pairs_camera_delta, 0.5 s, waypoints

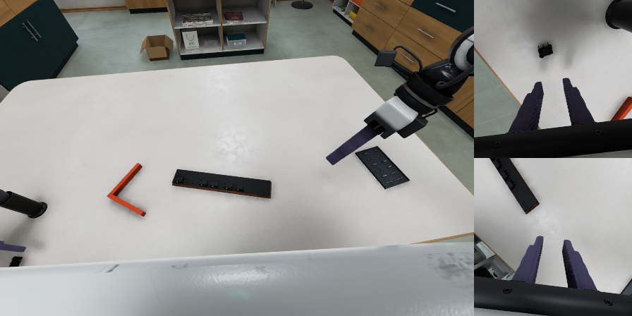R 246 -7 439, -33 54 77, 75 -35 56, 34. L -518 231 406, 28 55 79, 9 -83 55, 35. Base. Camera 530, 0 -56 -83

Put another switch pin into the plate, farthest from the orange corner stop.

R: position x=+0 y=+0 z=+1 | L: position x=-52 y=+10 z=+16 rotation rx=-0.6 ry=+0.9 rz=-1.1 | base forward=+0 left=+0 turn_left=+0.0
